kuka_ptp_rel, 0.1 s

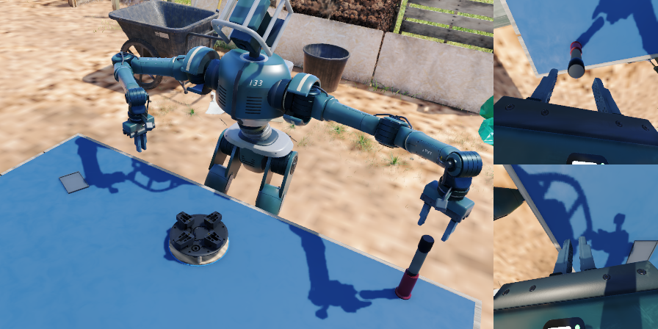R joints 70 76 -75 131 -96 90 -25, 330 -292 151, 0 0 -100, 98 -18 0, 13. L joints 95 81 -72 46 -106 107 -62, 332 724 273, 0 0 -100, -41 -91 0, 60. Torso joints 372. Base. Camera 1268 615 980, -74 -36 -57, -48 87 7

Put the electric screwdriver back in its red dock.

END
